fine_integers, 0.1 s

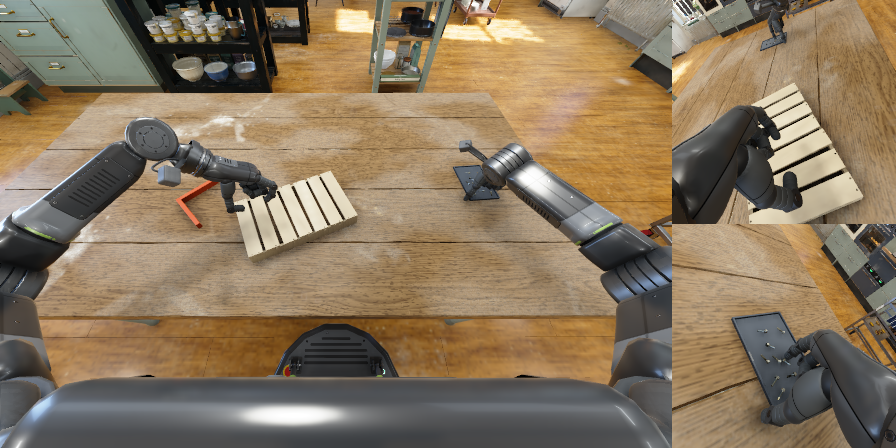R 576 -442 776, 6 3 -100, 68 -73 2, 50, tips 15 4 126, 15 94 126, 6 45 64, -10 42 58, -21 41 52. L 423 191 889, -20 -12 -97, -43 90 -2, 29, tips 17 -16 107, 16 -78 108, 6 -44 74, -10 -40 66, -21 -39 60. Base. Head 0 53. Camera 104 0 1322, 53 0 -85, 0 -100 0
57582,-44166,77560,-29200,-11438,-980,5046,1521,382,12595,1463,9398,12619,623,4458,6414,-979,4184,5767,-2141,4091,5210,42298,19141,88912,6336,-28417,1074,2927,1650,-1630,10678,1625,-7754,10761,609,-4360,7434,-981,-4047,6626,-2111,-3903,5955,0,0,0,12,9308

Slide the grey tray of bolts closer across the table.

58406,-44595,77493,-29796,-9822,-977,4828,1490,344,12594,1481,8972,12683,623,4459,6406,-986,4200,5747,-2104,4066,5249,42317,19156,88909,6337,-28419,1076,2920,1642,-1617,10674,1626,-7767,10762,611,-4345,7386,-981,-4049,6564,-2063,-3910,5912,3,-16,-1,14,9308
